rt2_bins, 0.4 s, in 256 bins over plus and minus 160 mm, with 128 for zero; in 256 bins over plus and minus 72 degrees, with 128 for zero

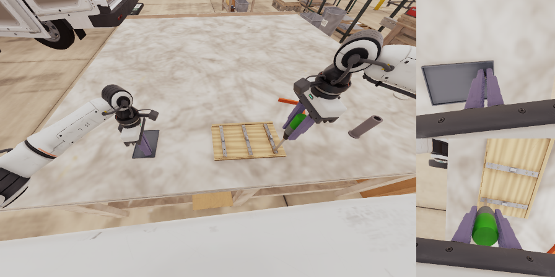R 405 -324 152, 1 2 -100, 100 -1 1, 37. L 456 217 21, -11 1 -99, -99 -6 11, 6. Base. Camera 141 -7 538, 56 -6 -82, -11 -99 0

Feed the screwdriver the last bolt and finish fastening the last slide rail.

0 128 128 128 128 128 128 201 129 129 125 128 128 128 243 128 128 128
